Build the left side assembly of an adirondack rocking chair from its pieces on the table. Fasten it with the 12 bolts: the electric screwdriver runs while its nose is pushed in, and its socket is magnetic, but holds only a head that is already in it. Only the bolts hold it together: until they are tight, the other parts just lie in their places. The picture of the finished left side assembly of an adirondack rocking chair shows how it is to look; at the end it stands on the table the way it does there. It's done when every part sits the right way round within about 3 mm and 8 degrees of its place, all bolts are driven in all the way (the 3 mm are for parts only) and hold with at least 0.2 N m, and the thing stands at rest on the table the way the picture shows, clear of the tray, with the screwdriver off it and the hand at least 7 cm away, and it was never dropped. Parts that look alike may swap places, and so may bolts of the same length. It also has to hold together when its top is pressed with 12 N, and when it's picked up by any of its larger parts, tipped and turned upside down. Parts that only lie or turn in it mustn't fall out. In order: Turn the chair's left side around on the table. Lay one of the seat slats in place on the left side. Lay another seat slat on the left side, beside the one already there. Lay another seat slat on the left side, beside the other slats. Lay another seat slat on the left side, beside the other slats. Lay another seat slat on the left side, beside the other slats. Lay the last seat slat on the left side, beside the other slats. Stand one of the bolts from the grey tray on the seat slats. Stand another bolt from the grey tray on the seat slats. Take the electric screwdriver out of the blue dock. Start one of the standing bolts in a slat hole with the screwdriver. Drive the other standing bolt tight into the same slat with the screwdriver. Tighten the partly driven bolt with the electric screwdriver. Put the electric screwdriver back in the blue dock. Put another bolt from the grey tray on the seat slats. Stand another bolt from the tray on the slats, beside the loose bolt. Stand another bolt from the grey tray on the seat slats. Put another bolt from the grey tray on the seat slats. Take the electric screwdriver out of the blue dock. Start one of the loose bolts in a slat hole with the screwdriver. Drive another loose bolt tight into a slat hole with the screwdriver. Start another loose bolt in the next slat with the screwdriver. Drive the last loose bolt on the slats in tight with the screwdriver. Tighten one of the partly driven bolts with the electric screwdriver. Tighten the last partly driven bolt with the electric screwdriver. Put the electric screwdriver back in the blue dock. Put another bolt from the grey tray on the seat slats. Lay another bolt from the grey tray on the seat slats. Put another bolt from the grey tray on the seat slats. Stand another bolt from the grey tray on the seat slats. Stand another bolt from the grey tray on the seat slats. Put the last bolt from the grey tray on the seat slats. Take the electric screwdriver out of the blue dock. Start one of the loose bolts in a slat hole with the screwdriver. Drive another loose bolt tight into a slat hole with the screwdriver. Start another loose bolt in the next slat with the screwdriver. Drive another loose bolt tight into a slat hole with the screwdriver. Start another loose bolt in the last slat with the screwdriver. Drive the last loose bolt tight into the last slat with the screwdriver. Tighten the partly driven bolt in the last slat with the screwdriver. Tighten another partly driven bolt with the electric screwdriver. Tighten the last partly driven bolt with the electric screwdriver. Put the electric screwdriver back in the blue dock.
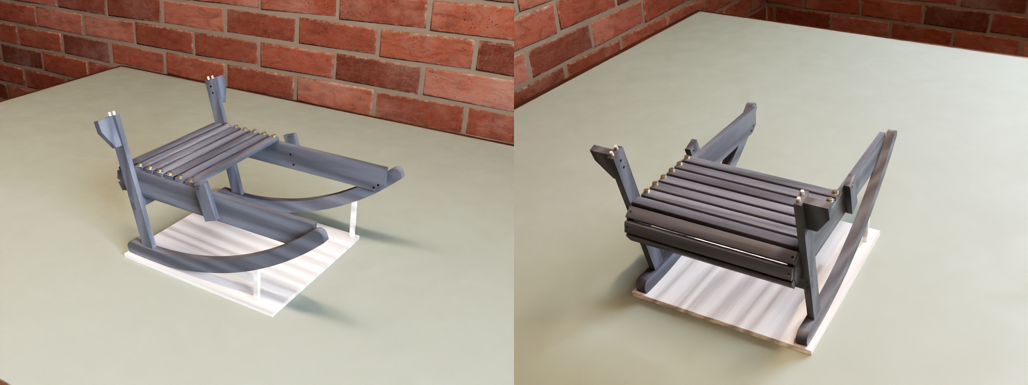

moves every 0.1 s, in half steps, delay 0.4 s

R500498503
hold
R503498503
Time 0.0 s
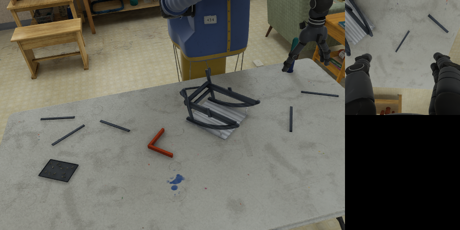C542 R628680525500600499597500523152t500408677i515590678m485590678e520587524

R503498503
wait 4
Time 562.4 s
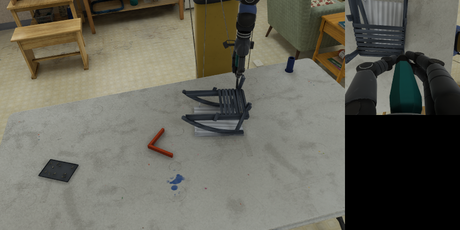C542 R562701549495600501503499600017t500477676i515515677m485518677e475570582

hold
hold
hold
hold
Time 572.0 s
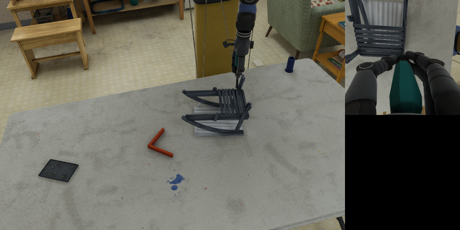C542 R562701549495600501503499600018t500476676i515515677m485518677e475570582

hold
hold
hold
hold
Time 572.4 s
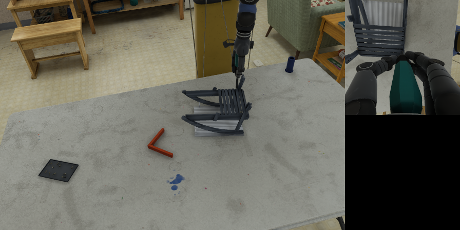C542 R562701549495600501503499600018t500476676i515515677m485518677e475570582

hold
hold
hold
hold
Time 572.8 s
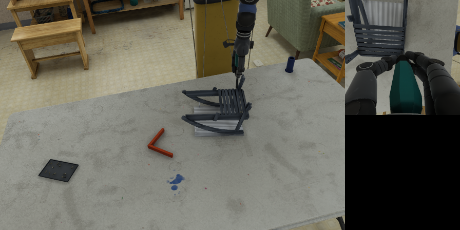C542 R562701549495600501503499600018t500476676i515515677m485518677e475570582

hold
hold
hold
hold
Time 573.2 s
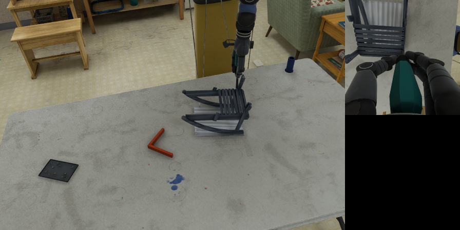C542 R562701549495600501503499600018t500476676i515515677m485518677e475570582

hold
hold
hold
hold
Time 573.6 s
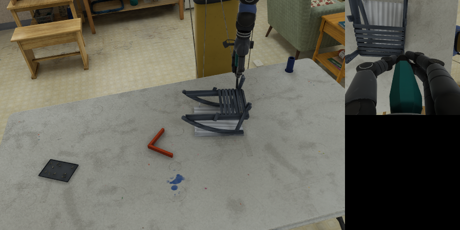C542 R562701549495600501503499600018t500476676i515515677m485518677e475570582

hold
hold
hold
hold
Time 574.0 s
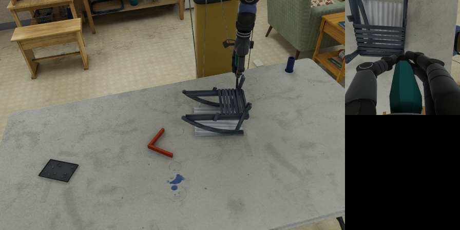C542 R562701549495600501503499600018t500476676i515515677m485518677e475570582

hold
R499498504
R499494504
R500494503
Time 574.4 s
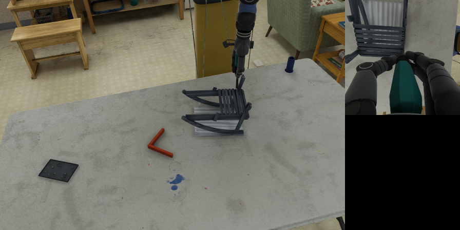C542 R562701549495600501503499600018t500476676i515515677m485518677e475570582

R500496503500500503500
R502498504
R503498503
R503500503500500503500
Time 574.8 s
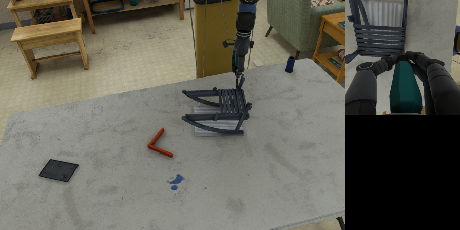C542 R562700549495600501503499600018t500476676i515515677m485518677e474570582

R502500504
R502500504
hold
R500502506
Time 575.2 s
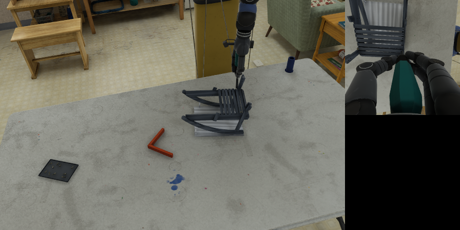C542 R562700549494600501503499600018t500476676i515515677m485518677e475570582

R499502504
hold
R499500501
hold
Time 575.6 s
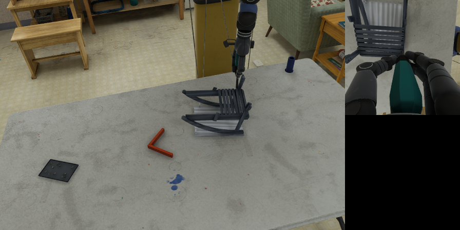C542 R562700549494600501503499600018t500476676i515515677m485518677e476570582

R500500500
R501500501
hold
R502500504
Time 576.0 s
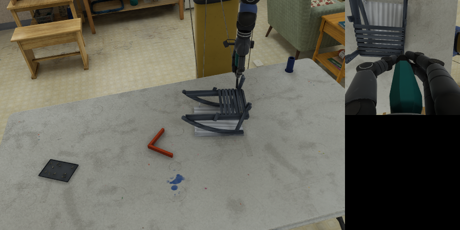C542 R562700549494600501503499600018t500476676i515515677m485518677e475570582

hold
R500500506
hold
hold
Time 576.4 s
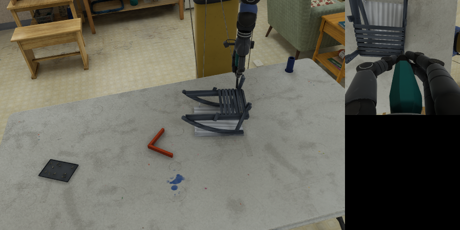C542 R562700549494600501503499600018t500476676i515515677m485518677e476570582

R500500503
hold
hold
R500500503
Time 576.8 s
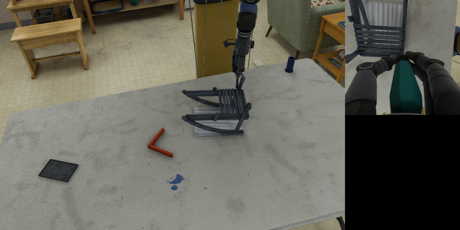C542 R562700549494600501503499600018t500476676i515515677m485517677e476570582

hold
hold
hold
hold
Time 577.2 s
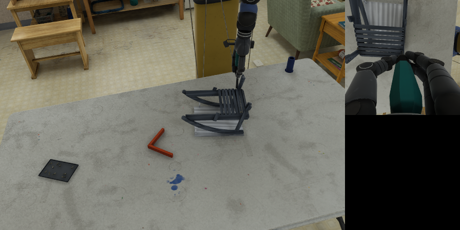C542 R562700549494600501503499600018t500476676i515515677m485518677e476570582

hold
hold
hold
hold
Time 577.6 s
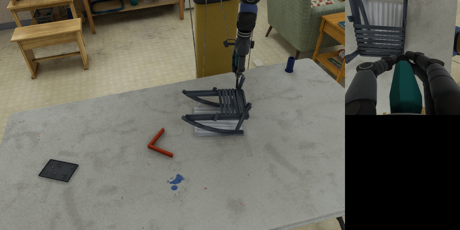C542 R562700549494600501503499600018t500476676i515515677m485518677e476570582

hold
hold
hold
hold
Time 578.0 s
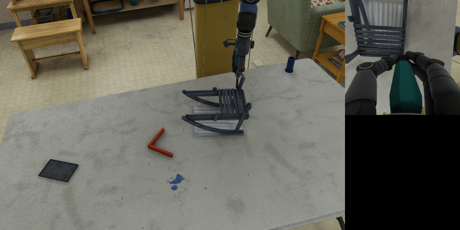C542 R562700549494600501503499600018t500476676i515515677m485518677e476570582

hold
hold
hold
hold
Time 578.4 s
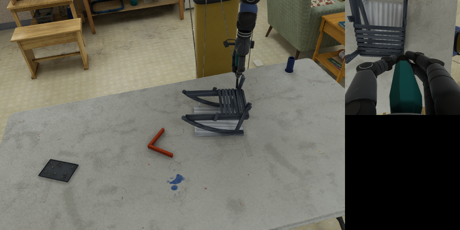C542 R562700549494600501503499600018t500476676i515515677m485518677e476570582

hold
hold
hold
hold
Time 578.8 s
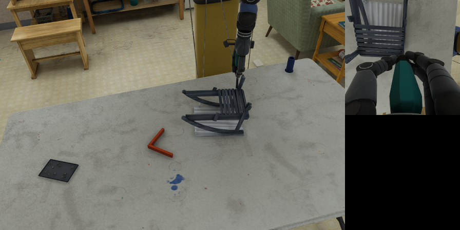C542 R562700549494600501503499600018t500476676i515515677m485518677e476570582

hold
R500498503
R499494501
R497494503
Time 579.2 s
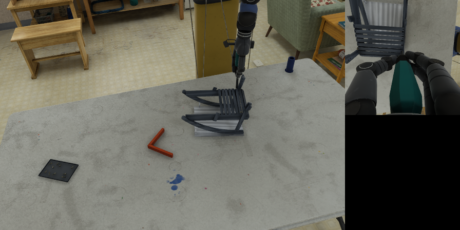C542 R562700549494600501503499600018t500476676i515515677m485518677e476570582

R497494503
R497496503
R500498503
R502500504
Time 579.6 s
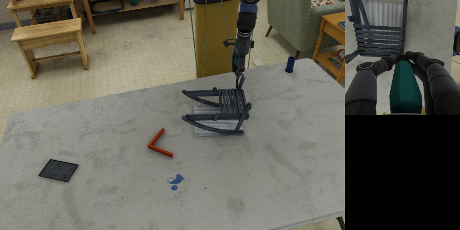C542 R562700549494600501503499600018t500476676i515515677m485518677e476570582

R503502503
R502502504
hold
R500500506
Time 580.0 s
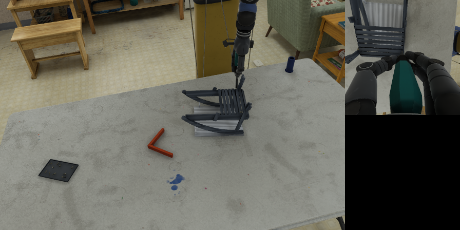C542 R562700549494600501503499600018t500476676i515515677m485518677e475570582

hold
R499502504
R497500503
hold
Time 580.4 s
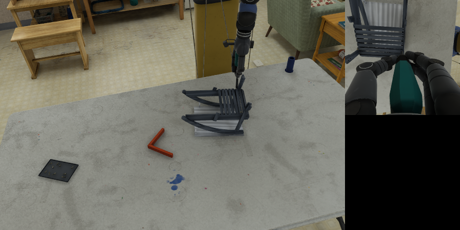C542 R562700549494600501503499600018t500476676i515515677m485518677e475570582

R499500501
R501502501
R504500501
hold
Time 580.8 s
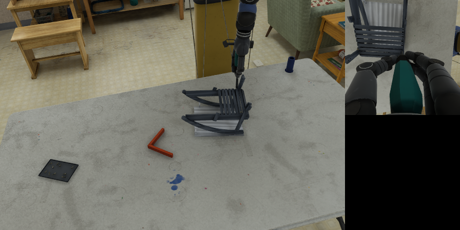C542 R562700549494600501503499600018t500476676i515515677m485518677e475570582

R504500504
R503500506
R500500506
Rm500484494
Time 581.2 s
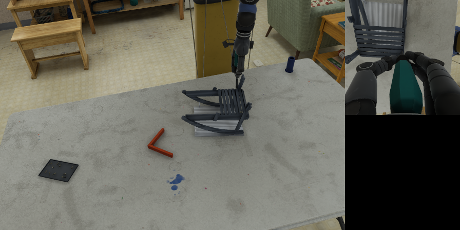C542 R562700549494600501503499600018t500476676i515515677m485518677e475570582

R500500503
hold
R500500503
hold
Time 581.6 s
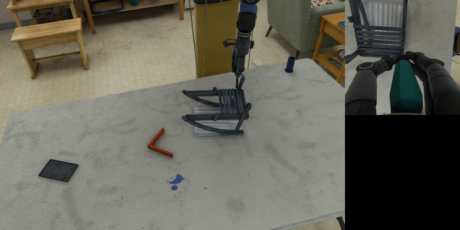C542 R562700549493600501503499600018t500476676i515515677m485517677e475570582

hold
hold
hold
hold
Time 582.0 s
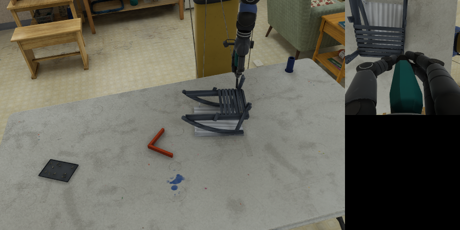C542 R562700549494600501503499600018t500476676i515515677m485518677e475570582

hold
hold
hold
hold
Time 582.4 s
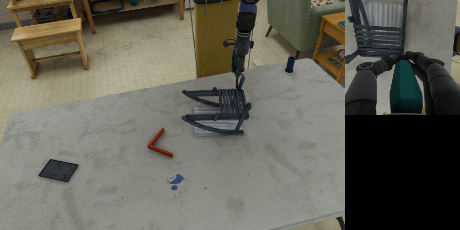C542 R562700549494600501503499600018t500476676i515515677m485518677e475570582

hold
hold
hold
hold
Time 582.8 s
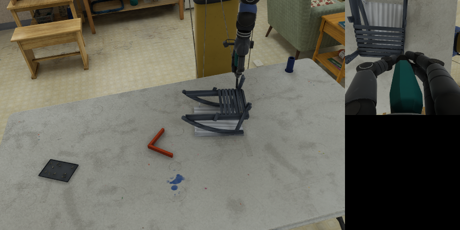C542 R562700549494600501503499600018t500476676i515515677m485518677e475570582

hold
hold
hold
hold
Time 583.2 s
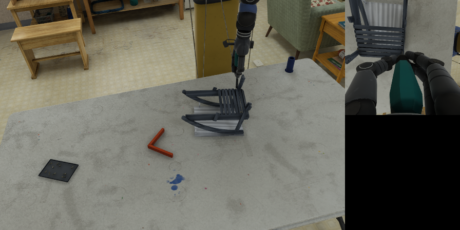C542 R562700549494600501503499600018t500476676i515515677m485518677e475570582

hold
hold
hold
hold
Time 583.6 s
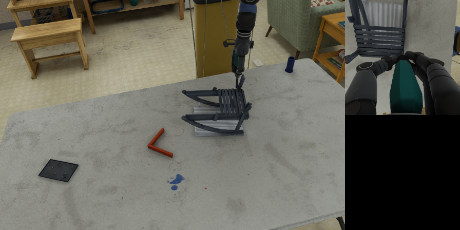C542 R562700549494600501503499600018t500476676i515515677m485518677e475570582

hold
hold
hold
hold
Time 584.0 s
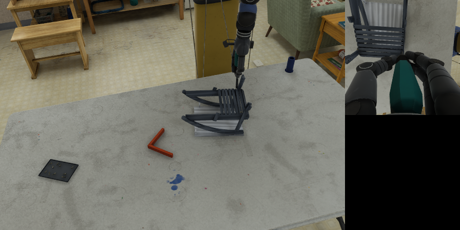C542 R562700549494600501503499600018t500476676i515515677m485518677e475570582

hold
hold
hold
hold
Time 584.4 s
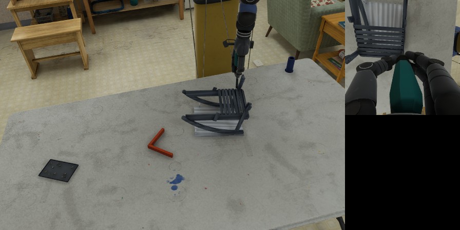C542 R562700549494600501503499600018t500476676i515515677m485518677e475570582

hold
hold
hold
Rt500522491
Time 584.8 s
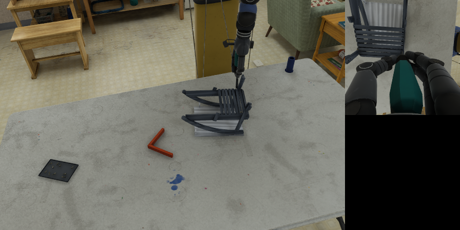C542 R562700549494600501503499600018t500476676i515515677m485518677e475570582

hold
hold
hold
hold
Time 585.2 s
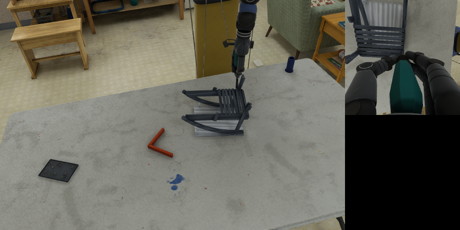C542 R562700549494600501503499600018t500476676i515515677m485518677e475570582

hold
hold
hold
hold
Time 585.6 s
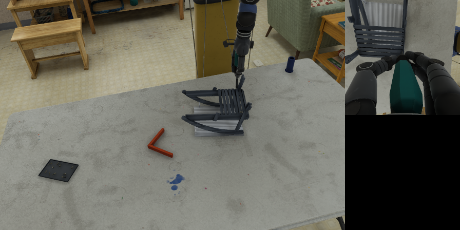C542 R562700549494600501503499600018t500476676i515515677m485518677e475570582

hold
hold
hold
hold
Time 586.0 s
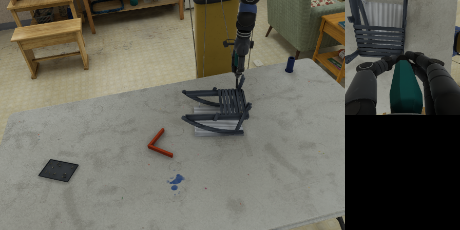C542 R562700549494600501503499600018t500476676i515515677m485518677e475570582

hold
Ri500483492
hold
hold
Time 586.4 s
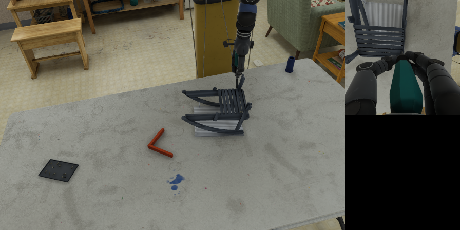C542 R562700549494600501503499600018t500476676i515515677m485518677e475570582

R500496503
R499494501
R500496503500500503500
R501496501500500506500
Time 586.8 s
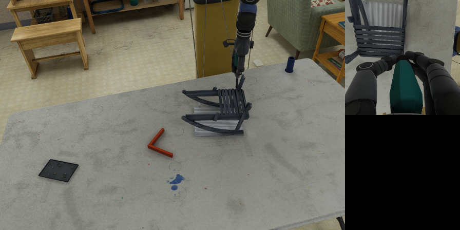C542 R562700549494600501503499600018t500476676i515515677m485518677e475570582

R503498503500500506500
R504500504
hold
hold
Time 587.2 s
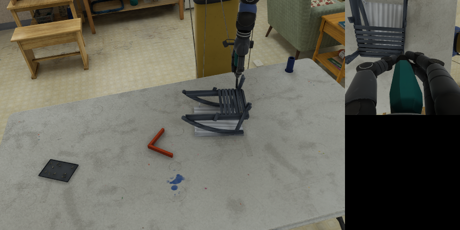C542 R561700549494600501503499600018t500476676i515515677m485518677e475570582

R502502504
hold
R499502504
hold
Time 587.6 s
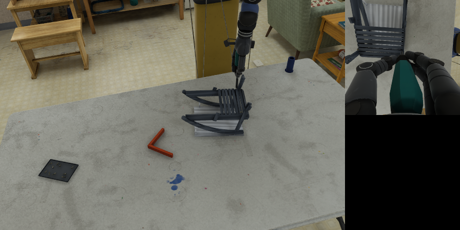C542 R562700549492600501503499600018t500476676i515515677m485518677e477570581

hold
R499502501
R500502500
R503502500
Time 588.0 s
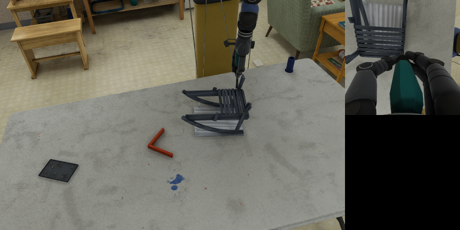C542 R562700549492600501503499600018t500476676i515515677m485518677e477570581

hold
R504500501
R503500503
R503500506
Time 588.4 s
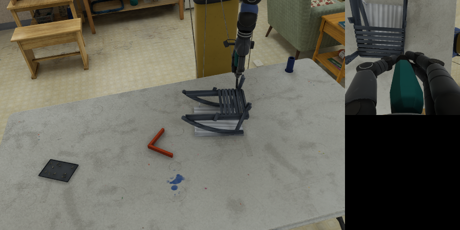C542 R562701549492600501503499600018t500476676i515515677m485518677e477570581

R502500507
R500500506
R500500503
Re504500498
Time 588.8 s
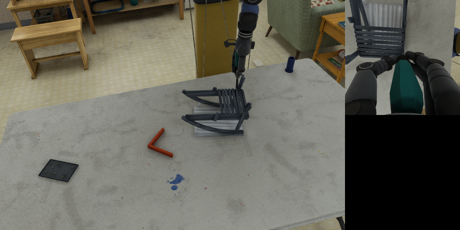C542 R562701549492600502503499600018t500476676i515515677m485518677e477570581

hold
R501500501
hold
hold
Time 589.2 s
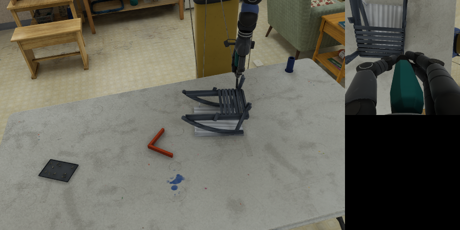C542 R562701549491600501503499600018t500476676i515515677m485518677e477570581

hold
hold
hold
hold
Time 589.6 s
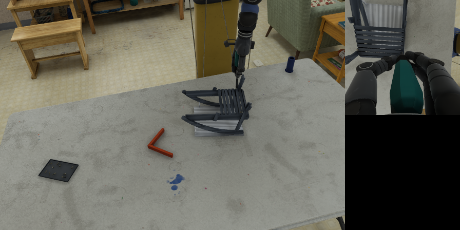C542 R562701549492600501503499600018t500476676i515515677m485518677e477569581

hold
hold
hold
hold
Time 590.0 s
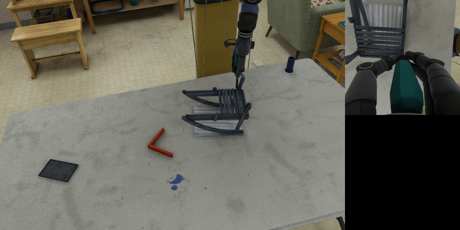C542 R562701549492600501503499600018t500476676i515515677m485518677e477569581

hold
hold
hold
hold
